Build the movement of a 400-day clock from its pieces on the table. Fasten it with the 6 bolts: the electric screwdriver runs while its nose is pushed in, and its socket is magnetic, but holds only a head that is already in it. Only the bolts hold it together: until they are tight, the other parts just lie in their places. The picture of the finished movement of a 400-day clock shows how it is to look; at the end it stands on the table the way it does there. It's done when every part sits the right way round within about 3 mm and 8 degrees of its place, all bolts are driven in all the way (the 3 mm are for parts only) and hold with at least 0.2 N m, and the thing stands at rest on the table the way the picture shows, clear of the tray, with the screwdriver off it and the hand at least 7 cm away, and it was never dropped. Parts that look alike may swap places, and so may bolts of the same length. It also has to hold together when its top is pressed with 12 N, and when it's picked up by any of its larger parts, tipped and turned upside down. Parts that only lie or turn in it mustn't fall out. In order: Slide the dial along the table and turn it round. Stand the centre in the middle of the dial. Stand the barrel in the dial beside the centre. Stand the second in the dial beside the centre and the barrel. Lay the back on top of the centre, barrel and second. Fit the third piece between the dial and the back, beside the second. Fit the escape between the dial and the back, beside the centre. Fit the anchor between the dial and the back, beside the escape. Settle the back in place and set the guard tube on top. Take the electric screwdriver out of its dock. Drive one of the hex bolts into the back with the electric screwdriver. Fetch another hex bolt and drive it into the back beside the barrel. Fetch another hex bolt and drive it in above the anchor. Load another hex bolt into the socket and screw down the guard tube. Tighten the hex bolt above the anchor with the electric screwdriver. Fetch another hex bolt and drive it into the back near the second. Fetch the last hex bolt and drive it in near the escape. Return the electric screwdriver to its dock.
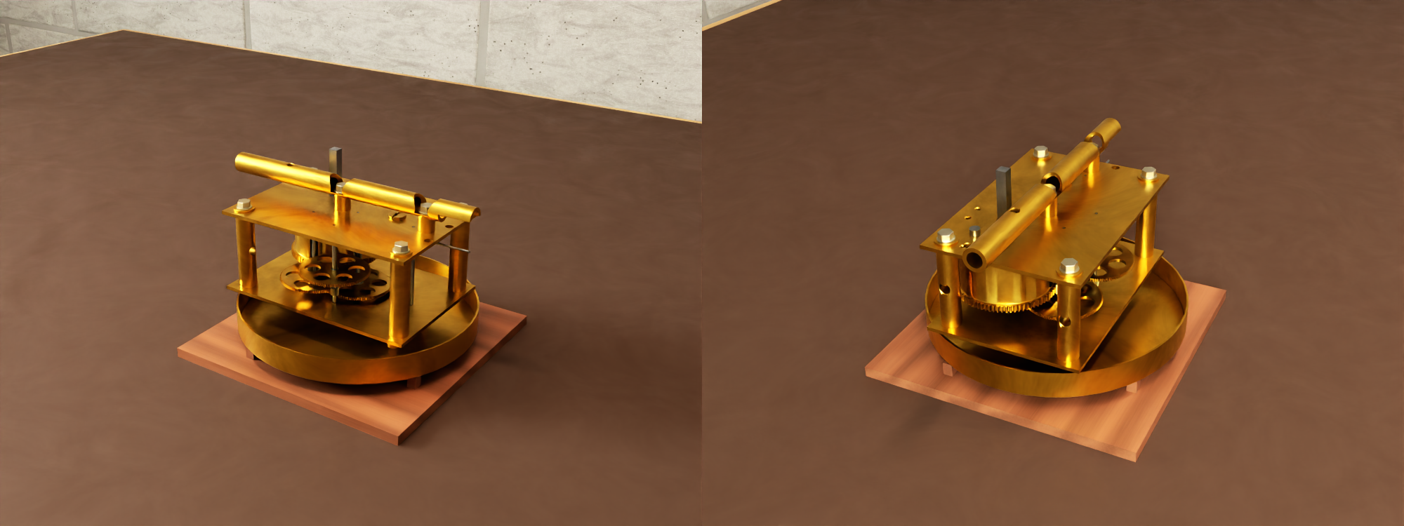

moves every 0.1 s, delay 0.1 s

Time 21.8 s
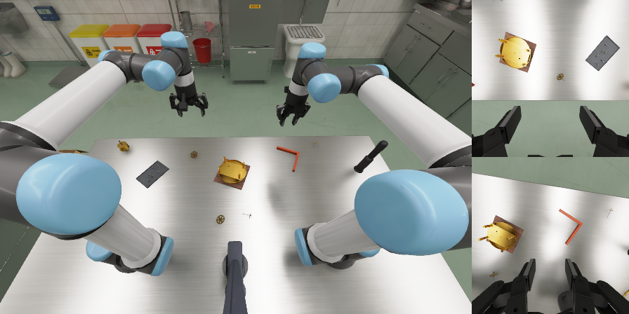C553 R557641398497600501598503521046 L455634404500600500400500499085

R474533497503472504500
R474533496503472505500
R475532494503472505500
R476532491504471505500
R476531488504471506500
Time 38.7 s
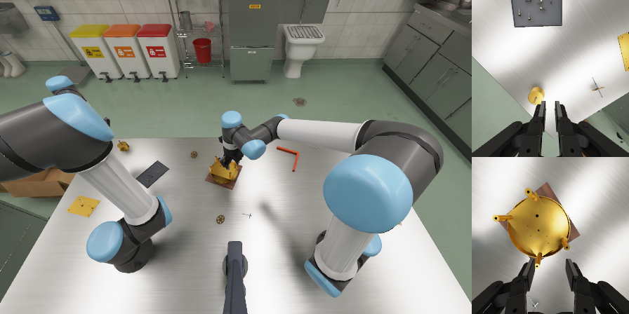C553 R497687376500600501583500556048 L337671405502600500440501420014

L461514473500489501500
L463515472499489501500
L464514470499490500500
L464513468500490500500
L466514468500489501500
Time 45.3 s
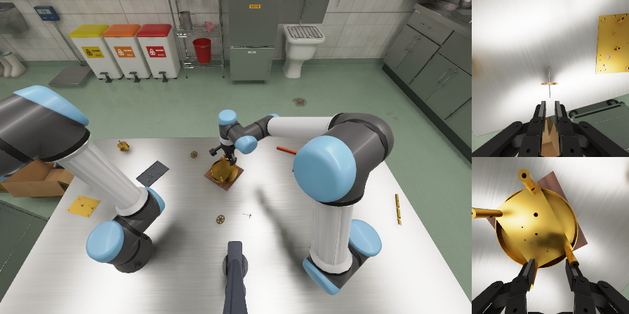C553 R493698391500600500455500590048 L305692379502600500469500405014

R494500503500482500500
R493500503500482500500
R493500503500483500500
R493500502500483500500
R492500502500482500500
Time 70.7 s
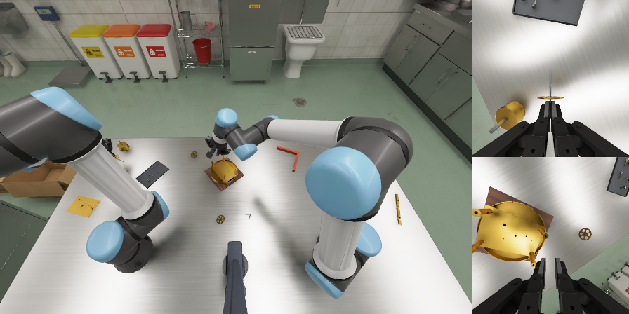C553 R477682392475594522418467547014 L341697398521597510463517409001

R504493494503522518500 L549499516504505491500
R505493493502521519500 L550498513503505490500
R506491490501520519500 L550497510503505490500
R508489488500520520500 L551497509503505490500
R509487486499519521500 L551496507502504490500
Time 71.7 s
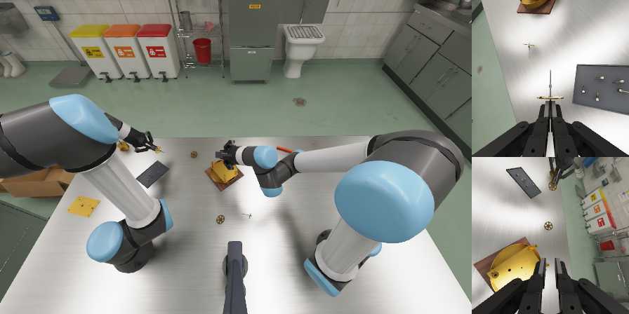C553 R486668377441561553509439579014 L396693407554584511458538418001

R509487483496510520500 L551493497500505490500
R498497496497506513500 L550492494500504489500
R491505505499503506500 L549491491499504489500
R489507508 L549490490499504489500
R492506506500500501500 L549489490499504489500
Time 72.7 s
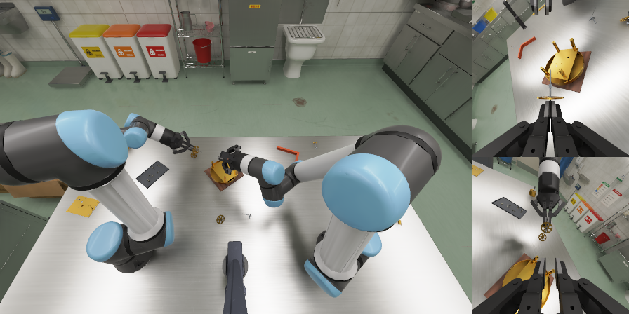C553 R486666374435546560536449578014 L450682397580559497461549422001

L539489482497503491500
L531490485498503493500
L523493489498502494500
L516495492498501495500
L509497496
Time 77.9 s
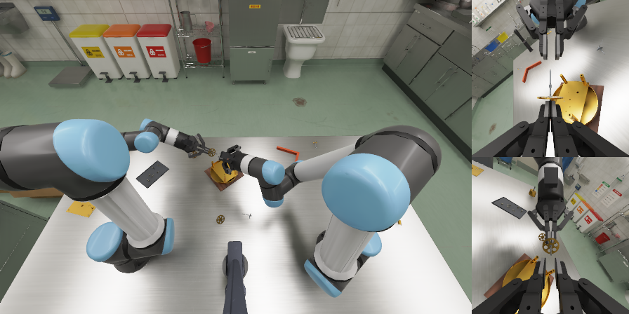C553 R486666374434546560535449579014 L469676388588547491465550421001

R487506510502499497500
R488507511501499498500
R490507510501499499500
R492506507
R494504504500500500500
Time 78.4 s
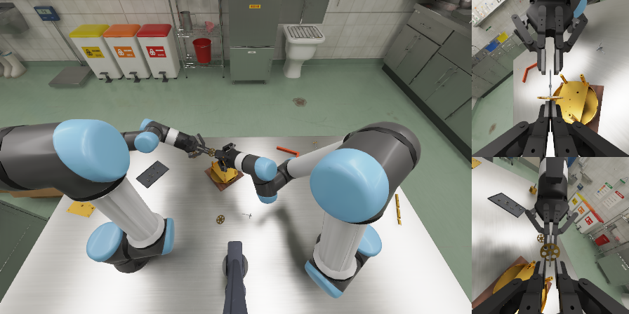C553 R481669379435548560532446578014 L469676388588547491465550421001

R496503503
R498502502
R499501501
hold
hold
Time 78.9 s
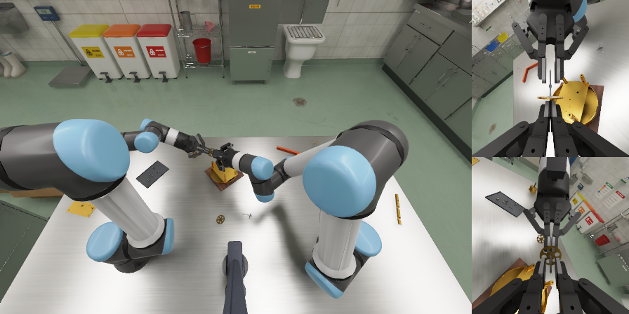C553 R479671380435548559532446578014 L469676388588547491465550421001

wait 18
R500500500500500500486
hold
hold
hold
hold
hold
hold
hold
hold
hold
hold
hold
hold
L500500500500500500514
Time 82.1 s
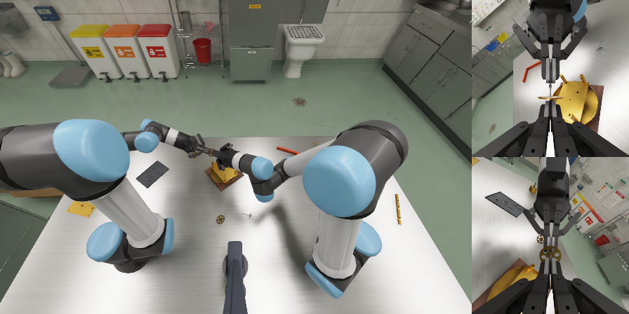C553 R479671380435548560532446578001 L469676388588547490465550421001

L500500500500500500508
hold
hold
hold
hold
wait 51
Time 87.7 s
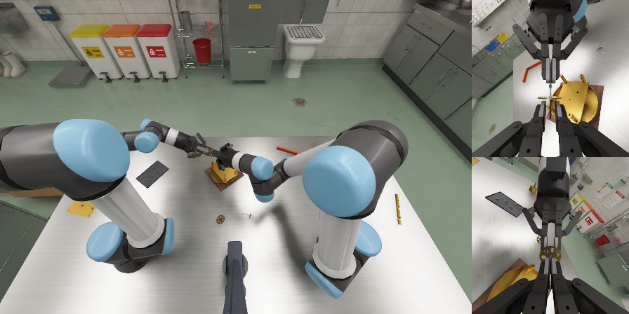C553 R479671380435548560532446578001 L469676388588547490465550421014

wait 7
L494497500
L485493501
R498498503495503501500 L478492505497502500500
R494494509485509504500 L474494511493506502500
R493491512478513506500 L482504514488512503540
R495491511476515506500 L498519516483517505540
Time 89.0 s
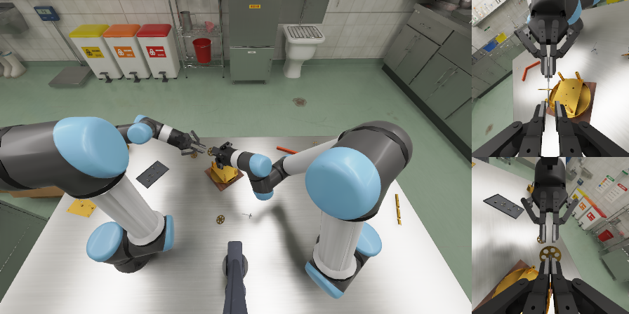C553 R477670382437551558538455581001 L460673391587547486462547420014

R496495510476516505500 L512531517479521506540
R496501508477517505500 L517534516479521506533
R497505507477518505500 L517533515480519505500
R498506507478519504500 L514528513483517504500
R500506506479520503500 L510521511486513503500
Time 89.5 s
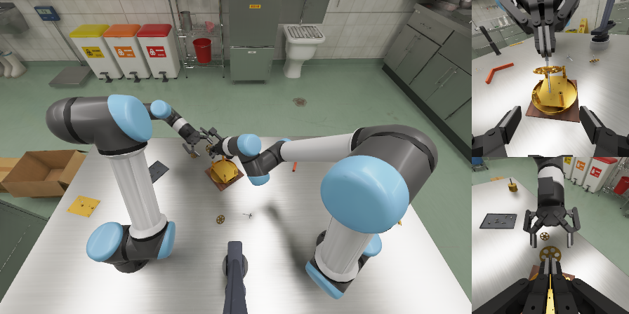C553 R475669387447569549566496575001 L465688399570542443432514428085

R500506505480520503500 L507515508490509502500
R501505503480521503500 L505510505493506501500
R502504502480522502500 L503505502
R502502500482522501500
R503502499482523500500
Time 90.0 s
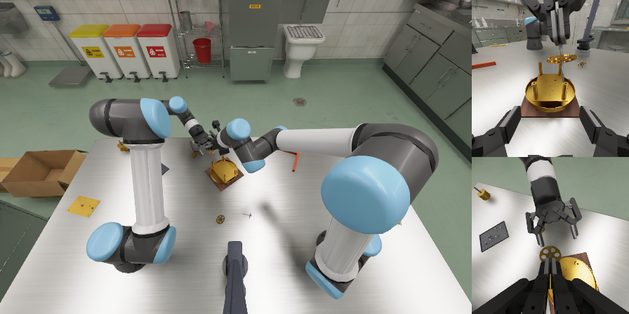C553 R475672390460584538588524540001 L468695403558534426421500438085

R504501497483523499500
R505499496483524499500
R506498495484525498500
R508498495485525497500
R509498493486525496500
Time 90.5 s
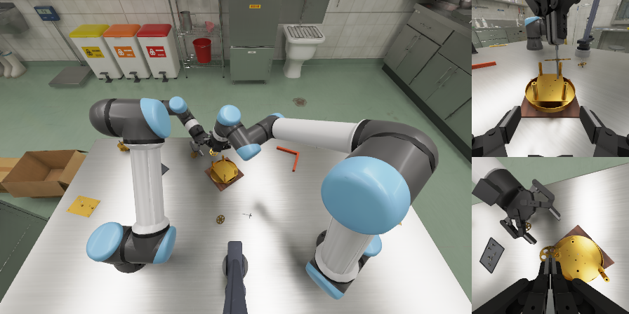C553 R477672388475594524595528489001 L468695403559534426422500438085

R509499492487526496500
R510501492488526495500
R511503491488526494500
R511509490489525493500
R510519491491523493500
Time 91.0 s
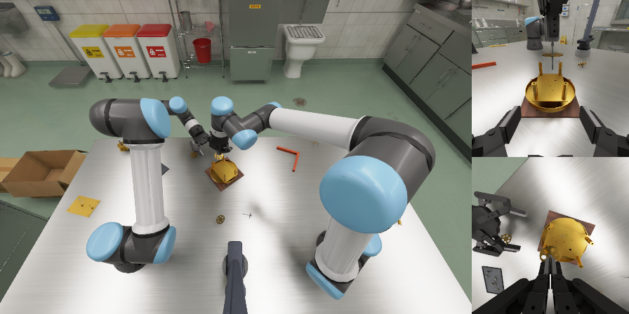C553 R482672384491599509579513440001 L468695403559534426422500438085

R508527494493517494500
R503528497497508497500
R500525499
R500520500
R501513500
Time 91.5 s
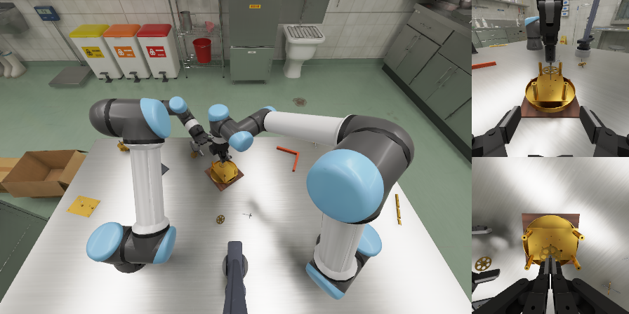C553 R485685381500600500562500422001 L468695403559534426422500438085

R500505500
hold
hold
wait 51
R500501500
R500501500499500499500
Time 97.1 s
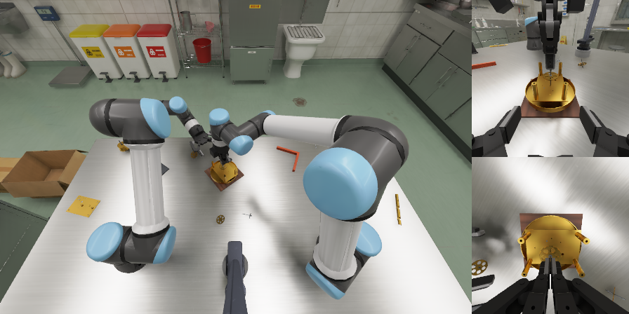C553 R485688381499600500562500422001 L468695403559534426422500438085

R501501500
hold
R500500500
hold
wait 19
R501500501499500501500
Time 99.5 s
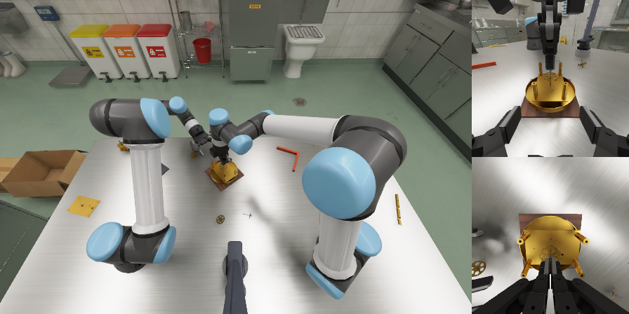C553 R485689381500600499562499422001 L468695403559534426422500438085

R502500501499500502500
R501500501
hold
hold
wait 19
R500500499501500499500
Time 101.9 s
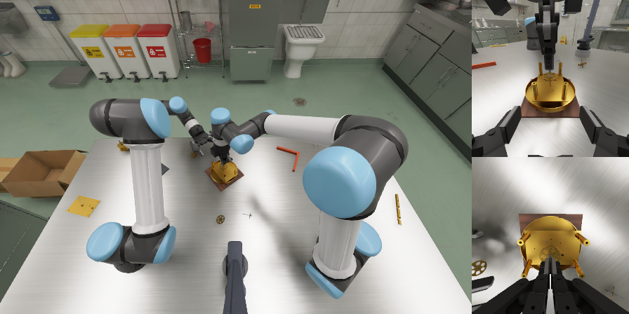C553 R486689381499600498562500422001 L468695403559534426422500438085

R499500498502500498500
R499499498502500499500
hold
R500500499501500500500
hold
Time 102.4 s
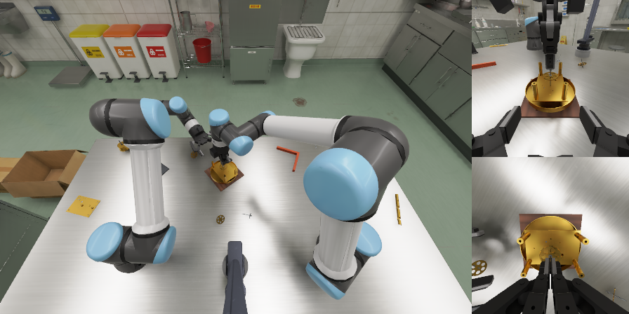C553 R486689381500600501562501422001 L468695403559534426422500438085

hold
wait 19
R500500501499500500500
R501500502498500501500
hold
hold
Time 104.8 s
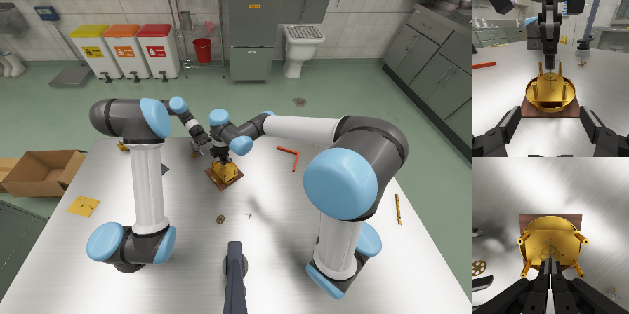C553 R486689381500600500562500422001 L468695403559534426422500438085

hold
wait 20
R500501500
R500503500
R500503500
hold
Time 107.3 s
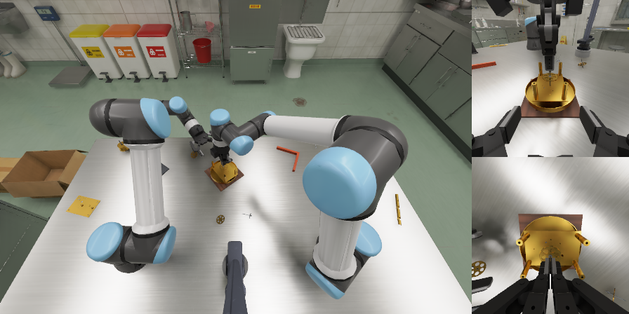C553 R486689381499600499562500422001 L468695403559534426422500438085

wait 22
R500502500
R500504500
R500507500
R500508500
R500509500
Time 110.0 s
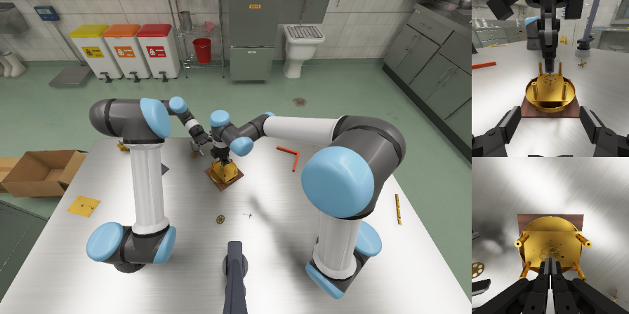C553 R486691381499600499562500422001 L468695403559534426422500438085

R500508500
R500506500
R500504500
R500504499
R500504499500500499500
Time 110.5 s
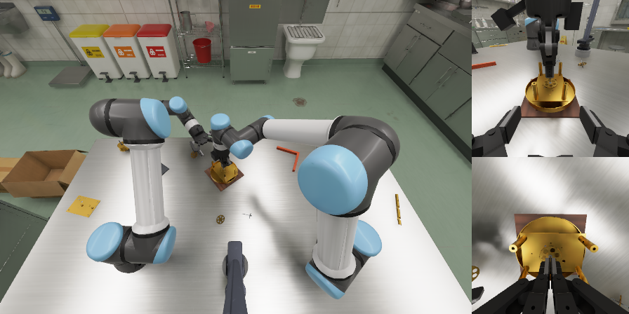C553 R486695381499600499562500422001 L468695403559534426422500438085

R500504499
hold
hold
hold
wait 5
R500500500499500500514
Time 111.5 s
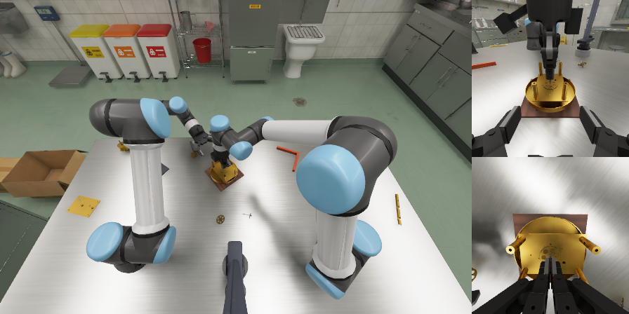C553 R486696381500600500562500422001 L468695403559534426422500438085

R500500500499500500505
hold
hold
R500500500
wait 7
R500499500
R500492500
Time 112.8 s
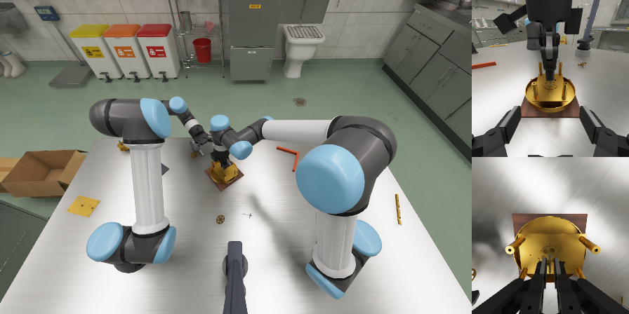C553 R486697381500600499562499422011 L468695403559534426422500438085

R500485500
R500483500501500501500
R500486501
R500492501
hold
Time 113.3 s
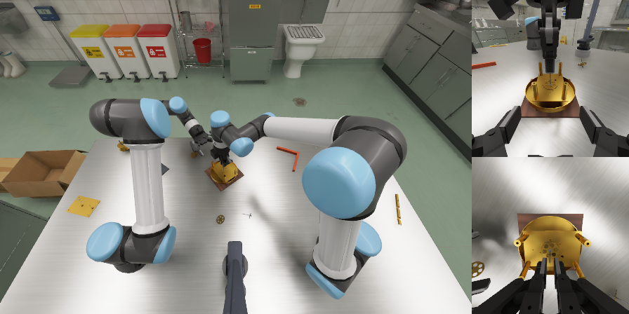C553 R486690381499600500562501422011 L468695403559534426422500438085

hold
hold
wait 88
R500499500 L500500501500501501460
R501492500499500500500 L492500504502500502460
R502484500497499501540 L482500508504499503460
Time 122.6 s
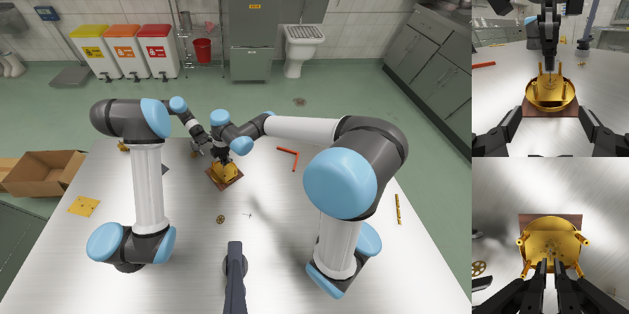C553 R486689381499600500562500422011 L468695403558534426421500438070

R508483499490496503540 L469500514507497505464
R515490497481494504540 L459501518509497507500
R518499497476493507538 L454501518509497509500
R517507497475494511500 L453501517509496509500
R515511498475496514500 L454500516510495510500
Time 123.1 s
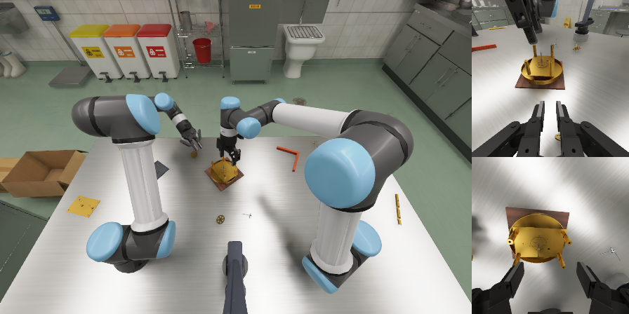C553 R492684380492596472570486430085 L448696411557551435425500434018

R514510500476498516500 L454499516510495510500
R513507504479501518500 L455497516509495511500
R511504508481503519500 L454497514508495511500
R510502513483505521500 L452496513508494511500
R510500517484508522500 L451495513508494511500
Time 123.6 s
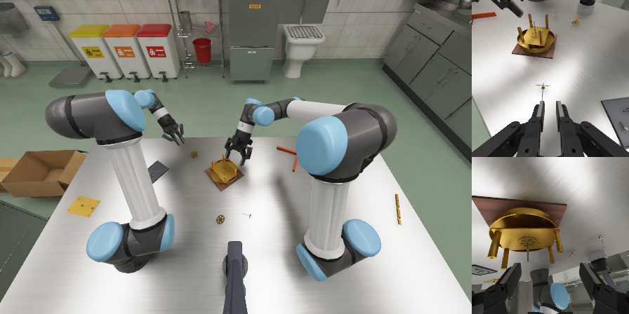C553 R499688382465572440576484437084 L423695420551570450432498427018

R511502522487510522500 L450494512508493512500
R510507525490512521500 L450494511508493512500
R509512523493511517500 L450493509508493512500
R508516519495509513500 L450492507507492512500
R505514513497507509500 L452491505507492512500
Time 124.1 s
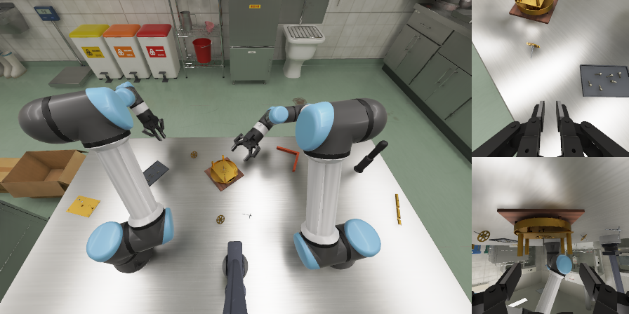C553 R504691393433542439566498425084 L396691426541586468443496418018

R504512510498505506500 L451491504507492512500
R503506506499503503500 L452489503506492512500
L452489502506491512500
L451487501506491512500
L450487498506491512500
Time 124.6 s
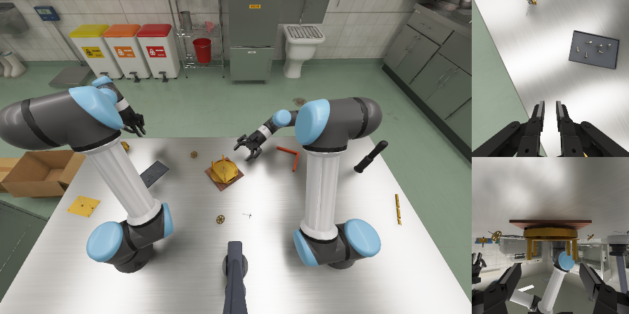C553 R506695397426534442562501421084 L369685428526595484459496409018

L451486496506490512500
L451485494506490512500
L453485493505490512500
L456486492504491511500
L468497493503493509500
